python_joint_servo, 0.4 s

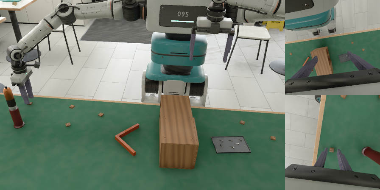R joints 64 85 -103 47 -63 61 -138, 264 -752 34, 0 0 -100, 100 5 0, 40. L joints 109 37 -78 129 -64 98 -84, 283 114 332, 0 0 -100, 0 100 0, 128. Torso joints 390. Base. Camera 1275 -68 813, -82 -8 -57, -10 99 1
right.servo_j([1.112, 1.489, -1.793, 0.818, -1.098, 1.066, -2.415])
right.gripper.move(0.040)
left.servo_j([1.895, 0.639, -1.362, 2.254, -1.111, 1.706, -1.468])
left.gripper.move(0.128)
torso.move(0.390)
base.move(0.000, 0.000, 0.000)

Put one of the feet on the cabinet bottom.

right.servo_j([1.070, 1.458, -1.804, 0.772, -1.042, 1.042, -2.450])
right.gripper.move(0.032)
